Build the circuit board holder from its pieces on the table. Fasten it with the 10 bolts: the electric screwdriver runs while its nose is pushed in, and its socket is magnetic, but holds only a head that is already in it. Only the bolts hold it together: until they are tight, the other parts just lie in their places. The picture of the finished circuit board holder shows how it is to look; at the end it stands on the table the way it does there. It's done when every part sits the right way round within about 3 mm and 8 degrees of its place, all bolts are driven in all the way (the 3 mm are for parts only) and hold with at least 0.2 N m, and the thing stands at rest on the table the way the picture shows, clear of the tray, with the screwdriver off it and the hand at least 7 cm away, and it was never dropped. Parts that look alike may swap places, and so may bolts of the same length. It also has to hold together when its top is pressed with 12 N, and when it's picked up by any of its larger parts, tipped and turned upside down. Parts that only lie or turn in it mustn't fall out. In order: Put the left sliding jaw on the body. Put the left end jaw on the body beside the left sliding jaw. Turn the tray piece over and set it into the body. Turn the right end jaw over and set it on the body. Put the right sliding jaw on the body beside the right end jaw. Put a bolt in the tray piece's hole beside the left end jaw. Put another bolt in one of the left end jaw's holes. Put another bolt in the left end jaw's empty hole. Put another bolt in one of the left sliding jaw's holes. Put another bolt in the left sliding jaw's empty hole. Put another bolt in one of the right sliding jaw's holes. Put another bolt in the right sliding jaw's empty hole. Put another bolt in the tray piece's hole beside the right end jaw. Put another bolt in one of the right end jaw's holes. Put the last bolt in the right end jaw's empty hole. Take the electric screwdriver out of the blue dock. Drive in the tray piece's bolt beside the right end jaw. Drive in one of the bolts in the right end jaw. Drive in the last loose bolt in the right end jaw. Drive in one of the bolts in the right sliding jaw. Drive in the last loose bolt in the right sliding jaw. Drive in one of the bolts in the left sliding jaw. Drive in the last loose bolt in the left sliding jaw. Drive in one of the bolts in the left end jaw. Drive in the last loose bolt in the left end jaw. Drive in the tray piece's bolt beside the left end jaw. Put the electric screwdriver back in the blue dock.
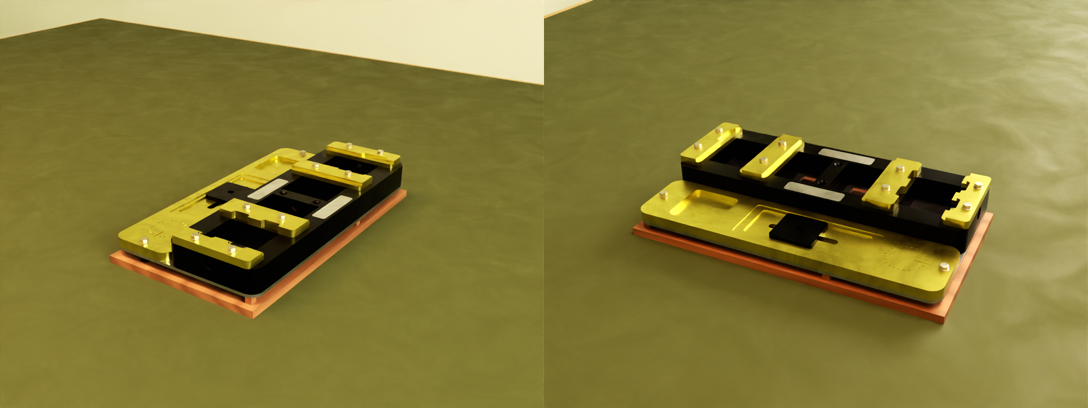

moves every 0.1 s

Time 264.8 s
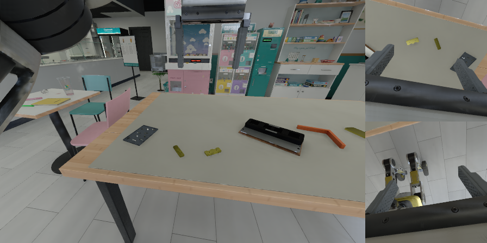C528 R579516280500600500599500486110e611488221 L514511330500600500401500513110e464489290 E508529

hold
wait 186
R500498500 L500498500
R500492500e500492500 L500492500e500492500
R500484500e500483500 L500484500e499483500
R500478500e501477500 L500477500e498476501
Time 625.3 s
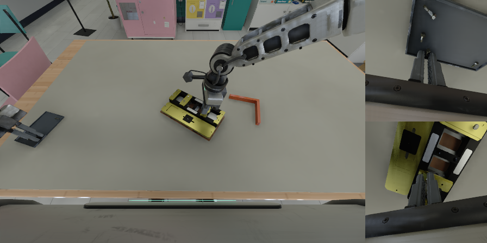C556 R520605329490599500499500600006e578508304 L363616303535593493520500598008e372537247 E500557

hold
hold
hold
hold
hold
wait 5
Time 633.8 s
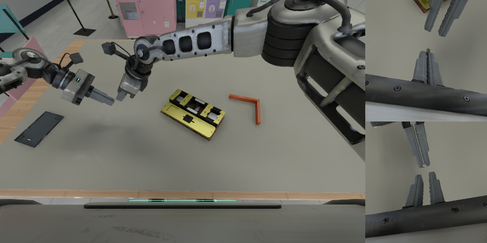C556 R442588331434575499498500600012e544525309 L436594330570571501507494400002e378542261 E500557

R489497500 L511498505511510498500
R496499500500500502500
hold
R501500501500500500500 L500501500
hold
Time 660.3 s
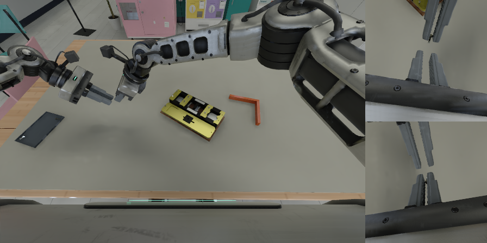C556 R443589330434575499498499600006e544526309 L433592330569572501503499400013e377542260 E500557

R545504488503495491500 L457504489494492512500
R551506486503494490500 L452508486494491514500
R553507486503494489500 L449510485494490514500
R553507486503493489500 L449510486494490514500
R552507486502493489500 L448509486494490514500
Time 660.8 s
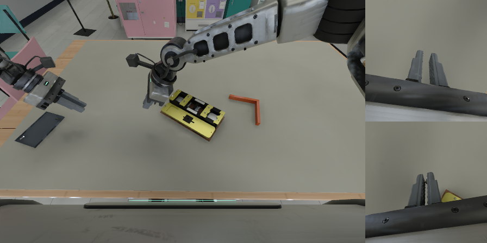C556 R466591324447585498488494599006e561515308 L410595323552585503519491402013e373537250 E500557

R552507487502493489500 L449509484495489514500
R552506487502493489500 L449509483496489515500
R552506486502493489500 L449508483497489515500
R552506485502493489500 L449507484497488514500
R551506485501493490500 L449508485498488514500
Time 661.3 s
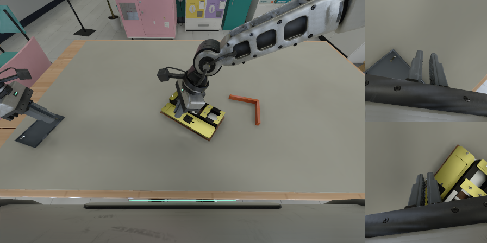C556 R497595316466594497473493596006e576507304 L380600313525597503544492410013e371532241 E500557

R551506486501493489500 L450508486498489514500
R552506487501493489500 L450507486498488514500
R548508488501493490500e524497487 L450506486499488514500
R538513490500494491500e520510493 L451505485501489514500
R526518494500495492500e513520499 L456505486501490513500
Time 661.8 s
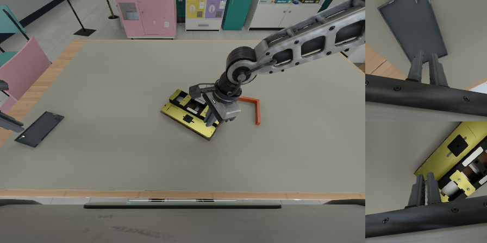C556 R523599310484599496461498592006e590505298 L353603305499600504563504422013e371529236 E500557

R512520498500496494500e505523505 L467505489501492509500
R504519499500497495500e500522506 L478504493500495506500
R500512500
R500507500e502511501 L498501499
L500499500
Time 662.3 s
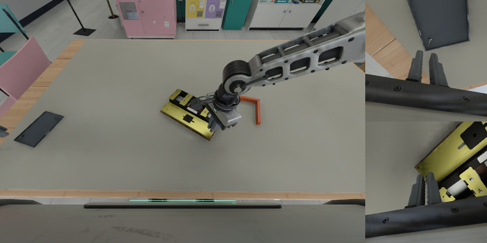C556 R526606309491599495457501590006e591514300 L343604302489599504568510428013e371528235 E500557

hold
hold
hold
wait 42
R500501500 L501505502501498500500
R499504500 L504512505501496500500
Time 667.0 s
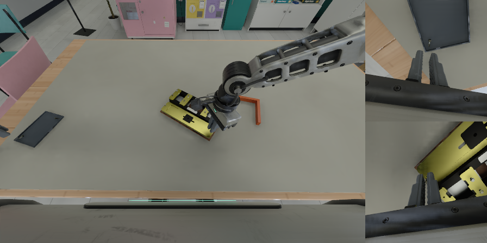C556 R526607309491599495457500590006e591515300 L343606302489599504569511429013e371528235 E500557

R499505500 L506517506500496500500
R500504500 L505517505500496500500
R501503500 L504515504
L502513502
R500502500 L501510500
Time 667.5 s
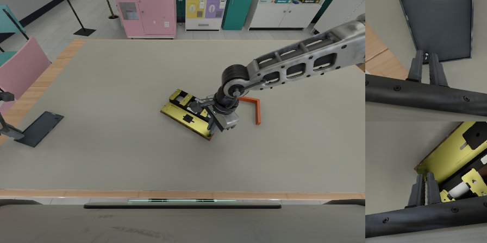C556 R526608309491599495457500590006e591516300 L345614304489599504573511432013e371531239 E500557

R500502500 L500506500
L500504500
R501501501 L500503500500499500500
R500501501 L500503500
R498501500
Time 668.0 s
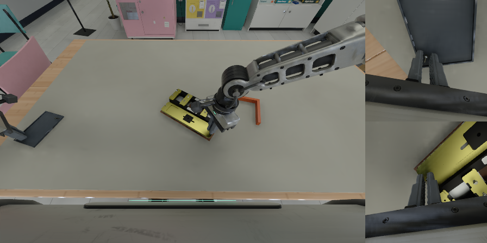C556 R526609309491599495457501590006e591516300 L345616304489599504573511433013e371532239 E500557

R498501499 L500501501
R500500499 L500501501
R501501499
hold
R500501500500500500500
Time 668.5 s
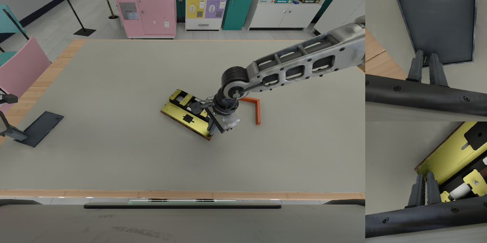C556 R526609309491599495457500590006e591516300 L345616304489599503573511433013e371532240 E500557

hold
hold
hold
hold
hold
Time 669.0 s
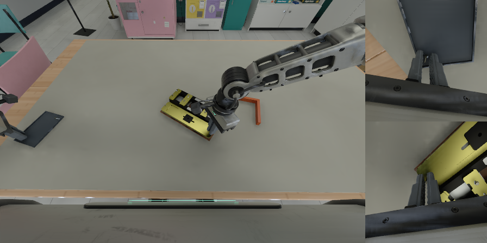C556 R526610309491599495457500590006e591517300 L345616304489599503573511433013e371532240 E500557

hold
L500501500500500500497
L500501500500500500508
hold
hold
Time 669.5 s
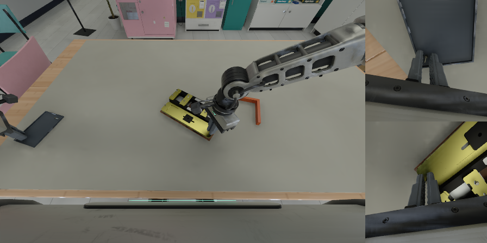C556 R526610309491599495457500590006e591517300 L345616304488599503573511433013e371532240 E500557

hold
L500501500500500500497
hold
L500501500500500500497
L499501500
